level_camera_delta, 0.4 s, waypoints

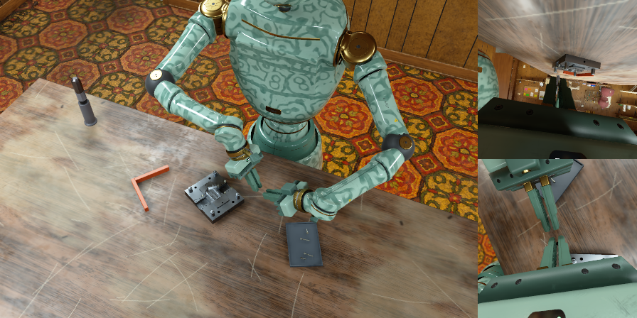R 33 1174 855, 38 88 -30, -62 0 -78, 6. L 70 1189 834, -70 49 51, -62 -7 -78, 7. Base. Camera 1279, -1 77 63, 100 2 0

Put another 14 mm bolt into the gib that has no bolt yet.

R426512490503538502494 L522502485443544523501 B500500500
